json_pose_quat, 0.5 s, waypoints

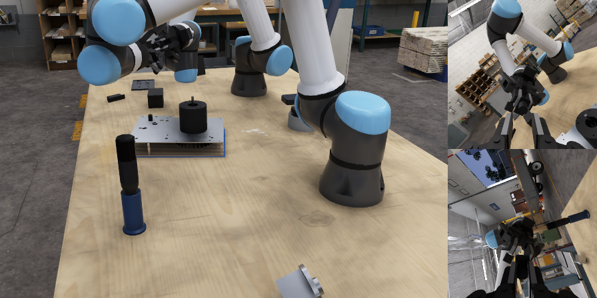R 452 45 298, 43 90 4, -28 18 -94, 12. L 490 128 305, -41 -91 -7, -65 35 -67, 24. Camera 562 1199 510, -22 -88 -41, -97 24 0
{"right": {"position": [0.452, 0.045, 0.298], "rotation": [0.721, -0.640, 0.262, -0.037], "gripper": 0.012}, "left": {"position": [0.490, 0.128, 0.305], "rotation": [0.402, 0.146, -0.715, 0.553], "gripper": 0.024}}

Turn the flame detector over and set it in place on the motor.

{"right": {"position": [0.457, 0.022, 0.265], "rotation": [0.631, -0.704, 0.317, -0.072], "gripper": 0.000}, "left": {"position": [0.483, 0.184, 0.305], "rotation": [0.241, -0.105, -0.773, 0.577]}}
